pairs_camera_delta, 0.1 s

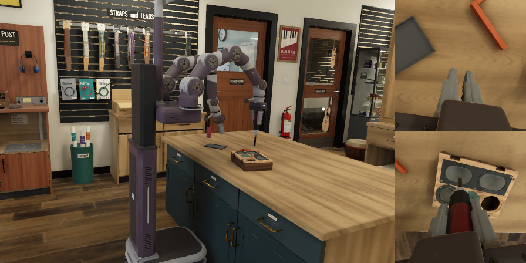R 360 -56 1910, -4 98 19, 61 18 -77, 31. L 170 5 2162, 29 92 28, 32 18 -93, 11. Base. Camera 554, 3 -98 -19

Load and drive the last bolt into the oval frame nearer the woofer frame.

R: position x=+23 y=+10 z=-18 rotation rx=-0.3 ry=+3.5 rz=+0.3 grip=-31 | L: position x=-19 y=-22 z=+43 rotation rx=-4.2 ry=-9.7 rz=+10.0 | base forward=+0 left=+0 turn_left=+0.0
